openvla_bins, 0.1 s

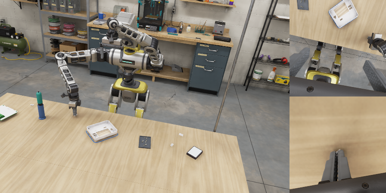R -511 124 1746, -9 86 50, 2 -50 87, 4. L -204 -238 1469, -10 87 49, -98 -17 11, 110. Base. Camera 1036, 9 -87 -49

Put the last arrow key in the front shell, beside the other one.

131 124 124 129 121 124 0 128 128 128 128 128 128 255 128 128 128
